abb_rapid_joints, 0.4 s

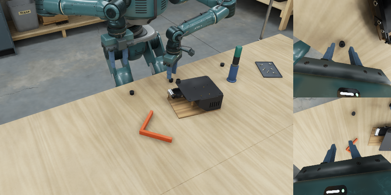R joints 123 64 -112 105 -75 94 39, 427 -330 239, -1 0 -100, 1 100 0, 40. L joints 86 11 -103 102 84 -77 122, 361 -27 47, 0 0 -100, 49 -87 0, 44. Torso joints 331. Base. Camera 1262 -699 794, -67 40 -63, 51 86 0
T_ROB_R: MoveAbsJ [122.9,64.2,-112.4,104.5,-74.6,94.4,39.0], vmax, fine, tool0;
T_ROB_R: g_MoveTo 40.5;
T_ROB_L: MoveAbsJ [86.4,10.6,-102.9,102.3,83.8,-77.4,122.4], vmax, fine, tool0;
T_ROB_L: g_MoveTo 44.1;
Set_torso [331.3];
Set_base [0.0,0.0,0.0];

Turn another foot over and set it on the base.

T_ROB_R: MoveAbsJ [122.6,64.3,-112.6,104.8,-75.0,93.9,39.1], vmax, fine, tool0;
T_ROB_L: MoveAbsJ [84.1,10.1,-105.7,100.9,81.1,-74.6,122.4], vmax, fine, tool0;
Set_torso [335.3];
Set_base [0.0,-0.1,0.0];
